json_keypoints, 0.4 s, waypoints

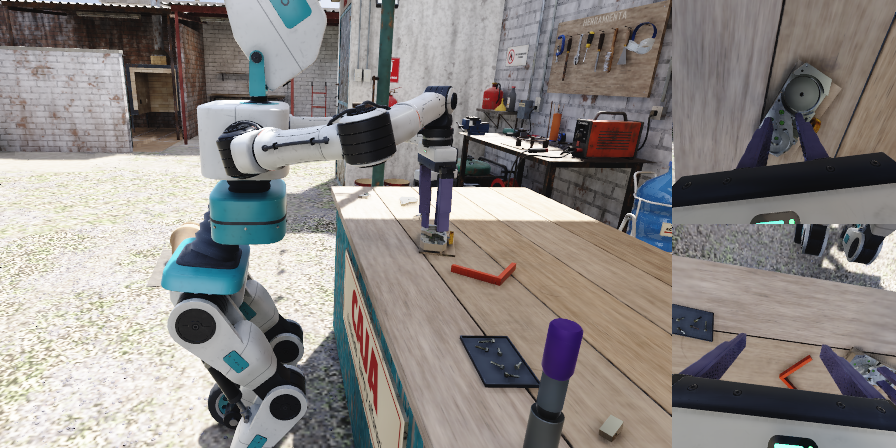R 476 -225 187, 5 0 -100, 0 100 0, 128. L 583 84 72, 1 0 -100, 93 37 1, 39. Base. Camera 146 -1168 479, 11 95 -31, 99 -10 3
{"right": {"points": [470.2, -224.9, 307.0, 476.2, -299.1, 187.2, 476.1, -151.1, 187.0]}, "left": {"points": [581.4, 84.9, 191.7, 610.1, 95.2, 71.9, 555.0, 73.5, 71.5]}, "base": [0.0, 0.0, 0.000]}

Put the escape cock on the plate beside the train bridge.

{"right": {"points": [470.0, -224.9, 306.2, 476.0, -299.1, 186.5, 476.0, -151.1, 186.2]}, "left": {"points": [517.7, 146.5, 265.7, 549.6, 156.2, 146.6, 494.5, 134.5, 144.9]}}
